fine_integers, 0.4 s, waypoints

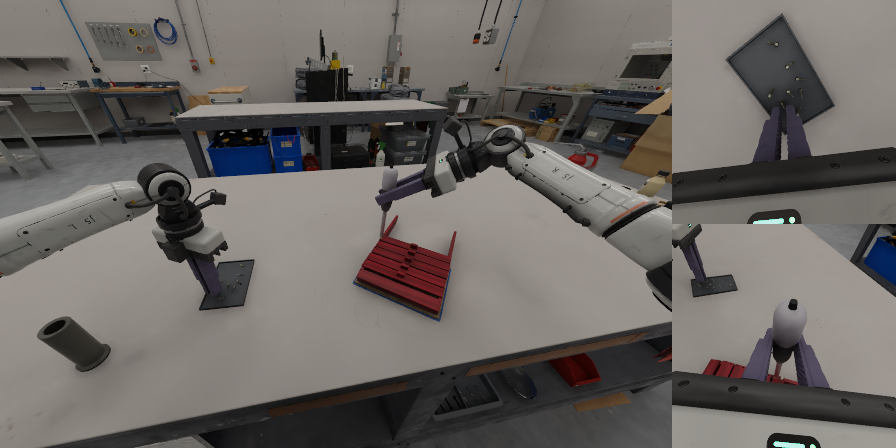R 670 -99 178, 28 78 -57, 94 -34 1, 30. L 489 301 28, -1 0 -100, -29 -96 0, 9. Base. Camera 158 3 448, 82 3 -57, 4 -100 0
67028,-9890,17824,-19510,-13795,-10323,2955,48851,30091,2808,31075,-4535,-224,854,0,0,0

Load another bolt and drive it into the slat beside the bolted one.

66954,-9888,17221,-19504,-13792,-10334,1954,48762,30046,1749,31160,-4549,-247,953,-1,10,5
